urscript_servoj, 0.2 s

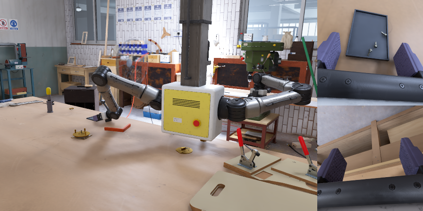R joints 108 53 -93 109 109 -98 77, 468 -261 171, -8 3 -100, -34 -94 0, 93. L joints 43 126 -101 124 -1 -69 -36, 102 754 27, 12 93 -34, 99 -13 0, 93. Torso joints 123. Base. Camera -1394 -564 557, 85 48 -22, 49 -87 1
servoj([1.8872, 0.9305, -1.6313, 1.8996, 1.8968, -1.7135, 1.3395]) # right
rq_move(3) # right
servoj([0.7461, 2.1926, -1.7653, 2.1672, -0.0146, -1.2000, -0.6248]) # left
rq_move(4) # left
set_torso([0.123])
set_base([0.000, 0.000, 0.0000])

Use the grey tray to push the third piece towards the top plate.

servoj([0.7470, 2.1863, -1.7713, 2.1650, -0.0186, -1.2042, -0.6199]) # left
set_base([0.000, 0.000, 0.0001])
